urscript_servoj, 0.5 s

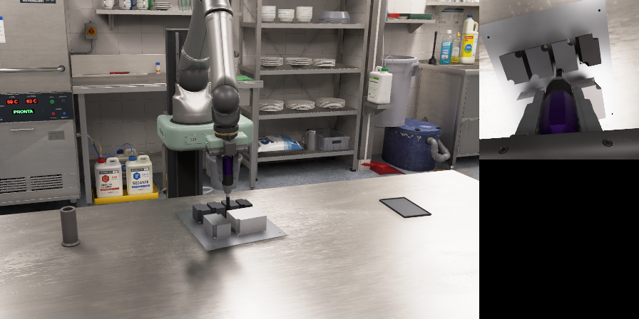R joints -2 35 -5 115 11 34 -9, 485 -7 147, -6 5 -100, 4 100 5, 31. Torso joints 585. Base. Camera 1755 -408 595, -91 31 -29, 32 95 2
servoj([-0.0326, 0.6155, -0.0919, 2.0113, 0.1915, 0.5923, -0.1637])
rq_move(184)
set_torso([0.585])
set_base([0.000, 0.000, 0.0000])

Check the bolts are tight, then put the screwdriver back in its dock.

servoj([-0.1009, 0.6272, -0.1727, 2.0157, 0.2799, 0.5881, 0.0974])
rq_move(255)
